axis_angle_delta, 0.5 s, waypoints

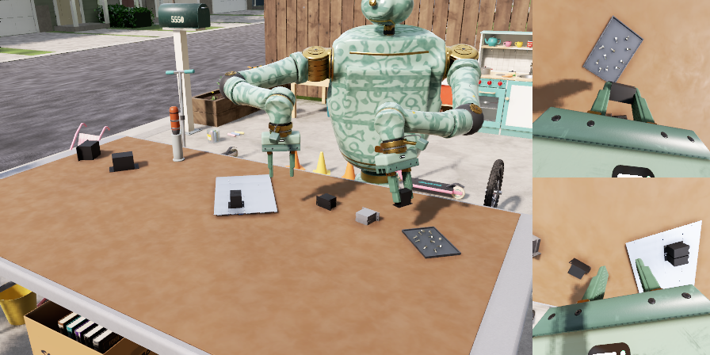R 474 -329 131, 0 0 -100, 13 -99 0, 50. L 588 9 113, 27 20 -94, 60 -80 0, 35. Base. Camera 1835 -195 662, -92 -12 -37, -12 99 -3

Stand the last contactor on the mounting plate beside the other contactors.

right position: -0.1 -0.1 0.0; rotation: 0.83 -0.55 -0.03 0.2
left position: -0.1 -0.1 0.1; rotation: 0.76 -0.65 -0.03 0.1; gripper: 2.5
base: -3.0 -9.2 -9.3
